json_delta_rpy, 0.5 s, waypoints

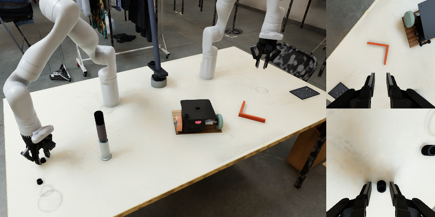R 337 -719 28, 0 0 -100, 59 -81 0, 38. L 488 283 291, 0 0 -100, -71 -70 0, 24. Camera 1190 -627 787, -71 39 -59, 48 88 1

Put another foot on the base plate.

{"right": {"position": {"x": 0.0, "y": 0.0, "z": 2.0}, "rotation": {"roll": -0.2, "pitch": -0.1, "yaw": 0.7}, "grip": 0.00}, "left": {"position": {"x": 0.3, "y": -0.5, "z": 0.0}, "rotation": {"roll": 0.0, "pitch": 0.1, "yaw": 0.0}}}
